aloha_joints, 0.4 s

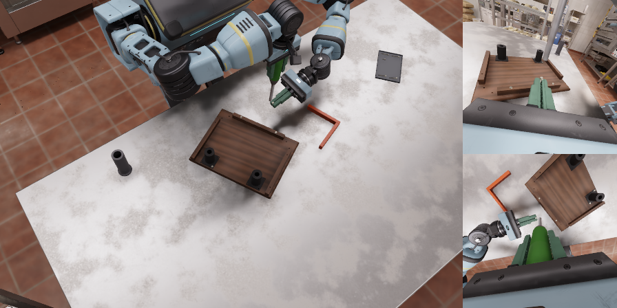R joints 141 5 -81 88 -71 101 -93, 434 49 1056, -1 0 -100, 0 -100 0, 33. L joints 84 59 -77 117 -37 30 -82, 426 76 864, 3 -98 -22, -100 -3 4, 2. Torso joints 349. Base. Camera 986 -524 1961, -39 29 -88, 59 81 1
[1.468, 1.021, -1.340, 2.041, -0.638, 0.527, -1.438, 0.01, 2.453, 0.080, -1.409, 1.532, -1.234, 1.760, -1.627, 0.30, 0.349, 0.000, 0.000, 0.000]

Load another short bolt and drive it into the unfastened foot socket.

[1.463, 0.980, -1.330, 2.024, -0.649, 0.550, -1.465, 0.00, 2.437, 0.082, -1.415, 1.544, -1.249, 1.743, -1.623, 0.00, 0.349, 0.000, 0.000, 0.000]
